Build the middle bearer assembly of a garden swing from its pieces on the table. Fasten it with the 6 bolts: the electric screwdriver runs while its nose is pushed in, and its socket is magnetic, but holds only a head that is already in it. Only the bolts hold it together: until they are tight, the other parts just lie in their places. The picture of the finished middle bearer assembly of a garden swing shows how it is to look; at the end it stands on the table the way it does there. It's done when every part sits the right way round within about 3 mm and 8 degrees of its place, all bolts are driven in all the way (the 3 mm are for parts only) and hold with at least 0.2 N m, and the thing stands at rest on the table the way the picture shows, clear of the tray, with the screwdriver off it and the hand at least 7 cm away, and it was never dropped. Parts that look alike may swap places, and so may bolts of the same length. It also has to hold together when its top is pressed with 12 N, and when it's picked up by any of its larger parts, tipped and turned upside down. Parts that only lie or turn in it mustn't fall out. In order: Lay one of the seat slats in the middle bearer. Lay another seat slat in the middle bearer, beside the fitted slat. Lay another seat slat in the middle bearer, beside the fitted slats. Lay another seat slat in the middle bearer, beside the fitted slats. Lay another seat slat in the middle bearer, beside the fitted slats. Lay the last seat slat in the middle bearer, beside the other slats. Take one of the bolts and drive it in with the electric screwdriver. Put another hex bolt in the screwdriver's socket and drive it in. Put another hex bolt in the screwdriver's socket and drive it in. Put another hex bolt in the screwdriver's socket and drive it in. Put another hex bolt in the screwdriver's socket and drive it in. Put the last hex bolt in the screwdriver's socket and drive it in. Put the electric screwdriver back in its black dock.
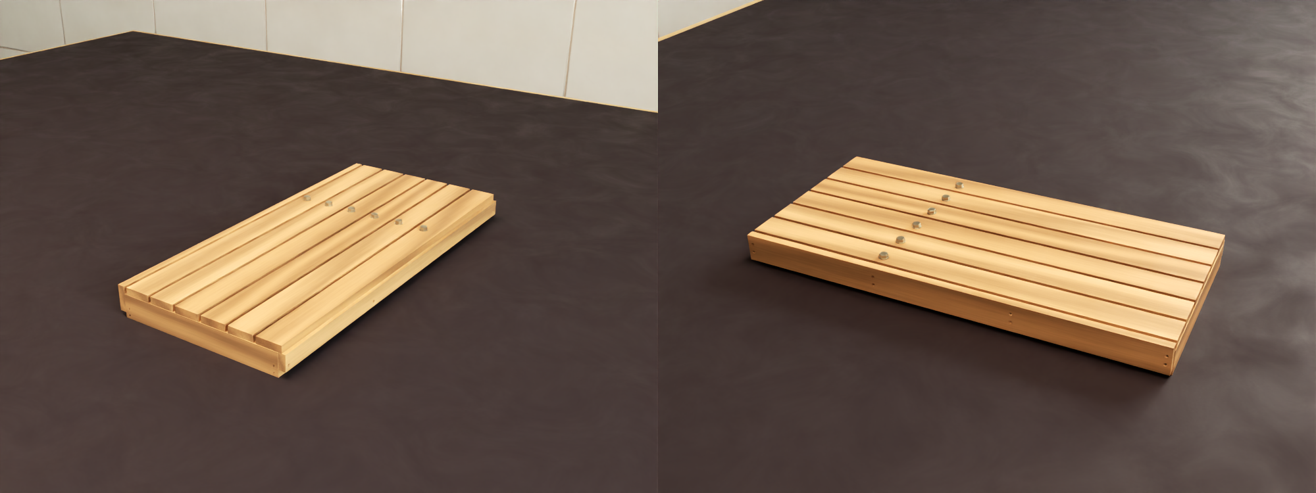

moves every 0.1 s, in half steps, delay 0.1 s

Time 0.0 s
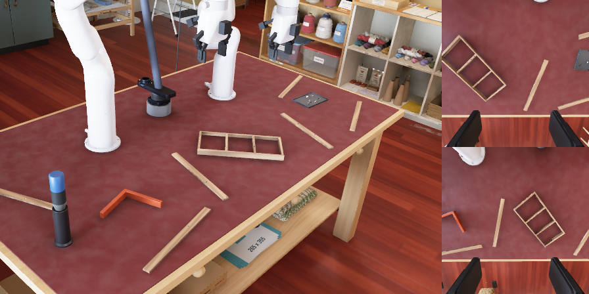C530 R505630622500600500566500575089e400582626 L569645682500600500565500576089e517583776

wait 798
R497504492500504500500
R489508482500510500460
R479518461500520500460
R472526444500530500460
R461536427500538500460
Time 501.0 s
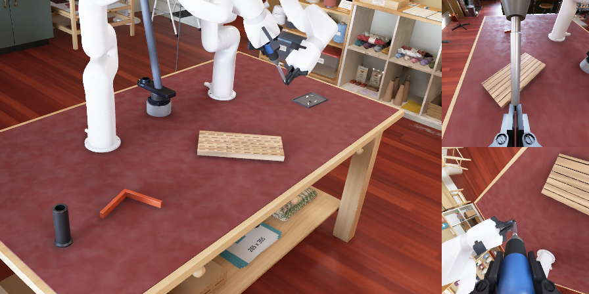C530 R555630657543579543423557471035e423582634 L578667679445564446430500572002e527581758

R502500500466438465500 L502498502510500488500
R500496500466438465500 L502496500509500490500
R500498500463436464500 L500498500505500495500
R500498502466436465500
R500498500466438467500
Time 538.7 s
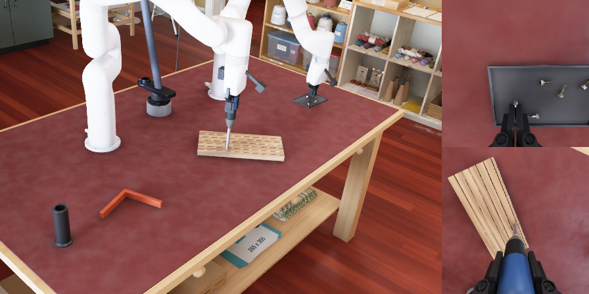C530 R525673627499600499462499407035e423582633 L625718771497600504427500431002e551588756

R498510500
hold
R498512498
hold
hold
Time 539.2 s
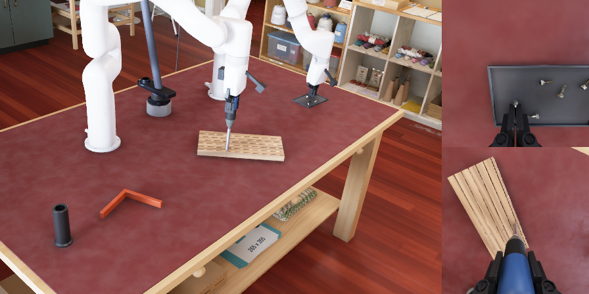C530 R525673627499600499462499407035e424582633 L625718771497600504427500431002e551588756

hold
R498510500
R498512500
hold
hold
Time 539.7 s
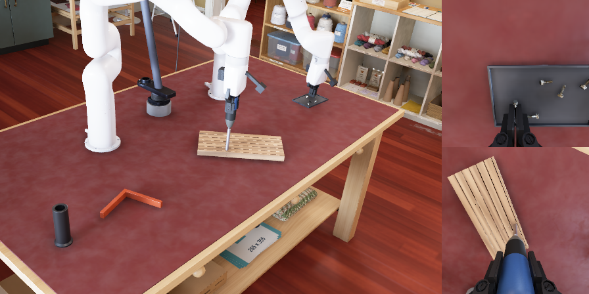C530 R525674627499600500463499407035e424582633 L625718771497600504427500431002e551588756

hold
hold
hold
hold
hold
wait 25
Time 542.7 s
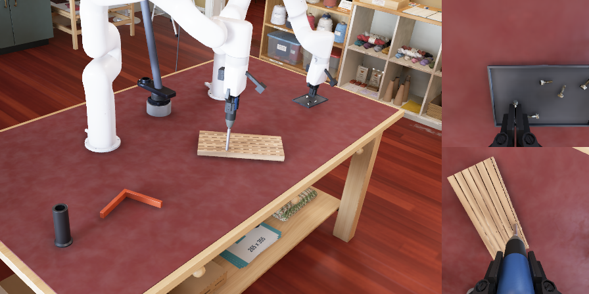C530 R525674627499600499462499407035e424582633 L625718771497600504427500431002e551588756

hold
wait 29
R496508503498500498500 L498494500
R495498505495500497500 L498482500
R489494516489500494500 L501464494498504498500
R483500529480500489500 L500446478495510497500
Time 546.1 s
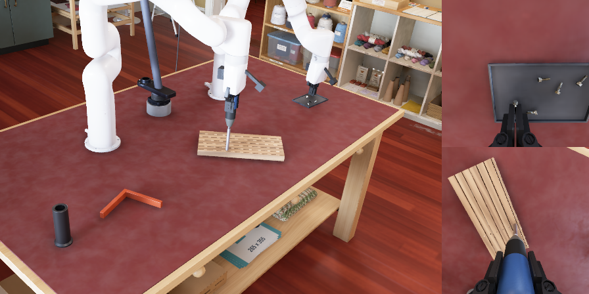C530 R525673628500600497462498407035e423582634 L625716771497600504427500431002e550587756

R479504546472500489500 L497434456491518493500
R479506554467500487500 L492434428486530490500
R479512554467500487500 L485446413480536489500
R477516557465500486500 L481454400478542488500
R477520555465500486500 L477462398474544488500
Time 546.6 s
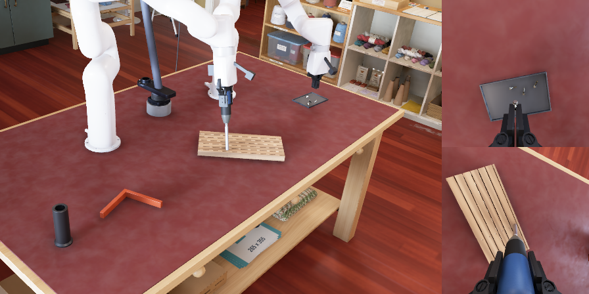C530 R520675639513595470460477411035e414581637 L623701755505600492414500450002e535582759

R476522551467500485500 L472466395474544490500
R482510550473498486500 L473462399472542492500
R492480548482498489500 L470458395471546495500
R509448555494494491500 L467458400469546497500
R525434567509488490500 L464458405469544499500
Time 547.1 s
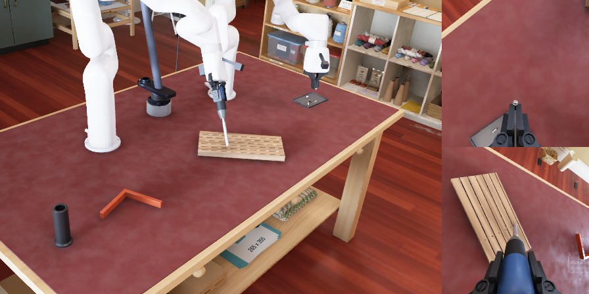C530 R516675652524583449457462418035e414581639 L616691729504594467401500488002e524581760

R538434579519482491500 L458460408472542501500
R548432579525478490500 L454458410472544503500
R552428570529478489500 L449458415472542505500
R551426560531476489500 L444460418471542507500
R548424547531476489500 L438464421473542511500
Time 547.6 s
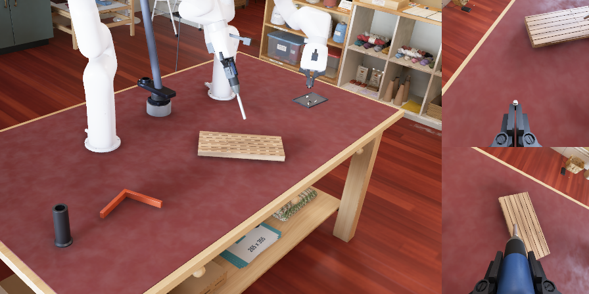C530 R526659671538588471470482406035e412581639 L605681706487584447403500525002e521581762

R549424528531476491500 L437462425476542512500
R552424507533476492500 L433462430476540514500
R551422487533476492500 L432466434478538514500
R547420466533476490500 L431470439480538515500
R539420445533476490500 L438472446482534515500
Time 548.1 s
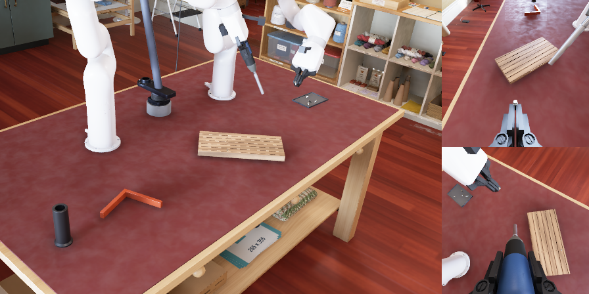C530 R537642675546589501488507401035e410581637 L589673689462571441416501555002e524581760

R538424423531476493500 L448476458486528514500
R536430413530478495500 L462484470489520510500
R537444417528480497500 L477490482493512507500
R539466431524484498500
R535488458518488497500
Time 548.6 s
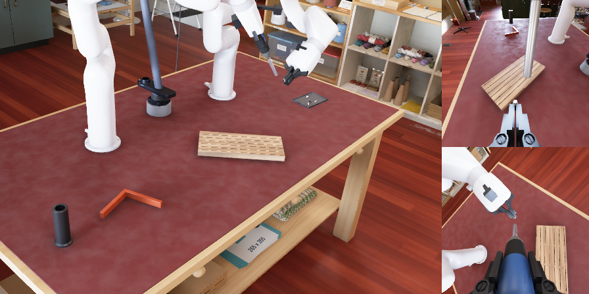C530 R546624658547582533509533406035e412581633 L578667678443560444430501572002e528581756

R526506487
R516512501
R507510505500500500500
hold
L500500500
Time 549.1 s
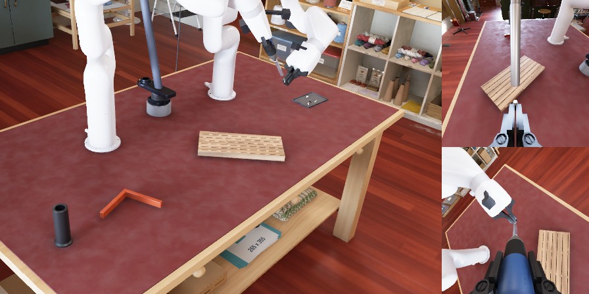C530 R552625654545579542514540409035e419581633 L577667678442559444431500572002e529581756

hold
hold
hold
hold
R500498500502500500500
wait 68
R502502500
R505512503
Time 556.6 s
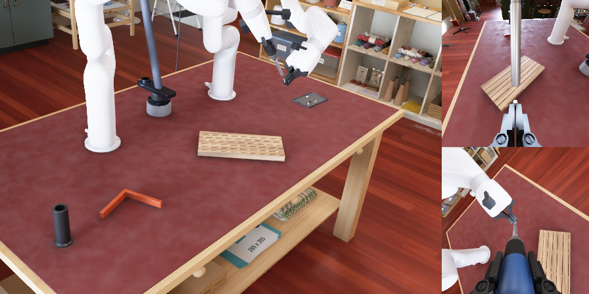C530 R552625654545579542514540410035e419581633 L577667678442559444431500572002e529581756

R507522507
R510524511
R510518509
R509512505
R507508505
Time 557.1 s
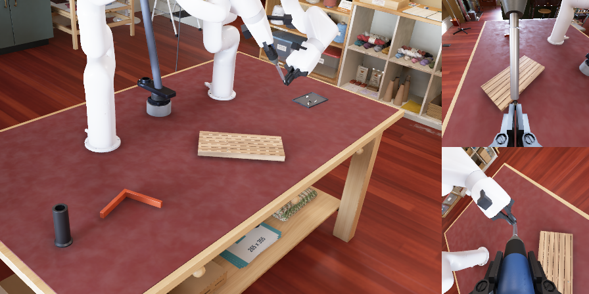C530 R554630655545579542514540410035e421581633 L577667678442559444431500572002e529581756

R505500503
R503498504
hold
R503498504505512505500
R500500502519536517500
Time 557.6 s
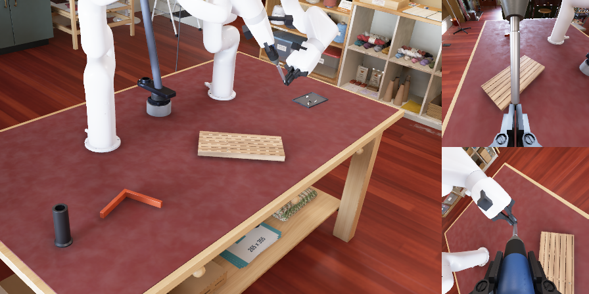C530 R555630656545579543514541410035e422581634 L578667678442559444430500572002e529581756

R502500502531556529500 L500498500502500498500
R502502500536562532500 L500496500507500493500
R502500500536564532500 L500496500511500490500
R502502502534564533500 L500496500511500490500
R502502502536564534500 L498498500510502488500
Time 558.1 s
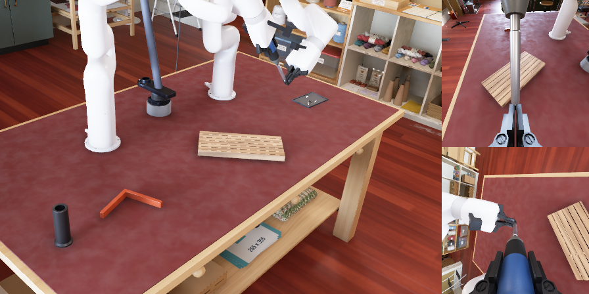C530 R555630656545579542460560430035e422582634 L578667679445565447430500572002e527581757

R500500500536564532500 L500496500510500488500
R500500500536564532500 L500498500509500490500
R500498502534564533500 L500498500505500495500
R500500500534562533500
R500500500536564532500 L500500500
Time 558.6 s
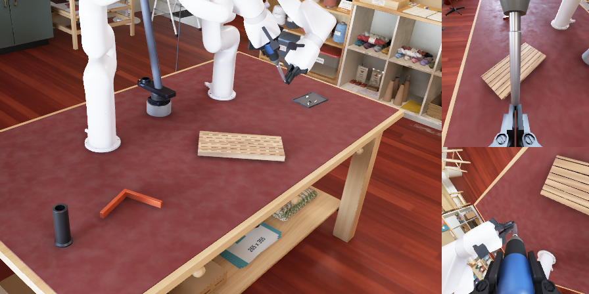C530 R555631657544580542419555479035e423582634 L578666679451573452431500572002e523581759

R500500500526544522500
R500498500502502500500 L500498500
R500498500483466481500
R500496500473452474500
R500498500478460477500
